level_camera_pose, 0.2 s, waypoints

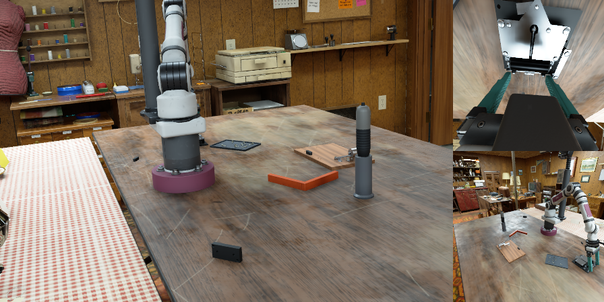R -179 420 1948, -8 95 30, -96 0 -27, 76. Camera 450, -2 25 97, 100 7 0
R455605737492595530404500473076

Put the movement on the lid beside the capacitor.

R455601738492595530404500473076
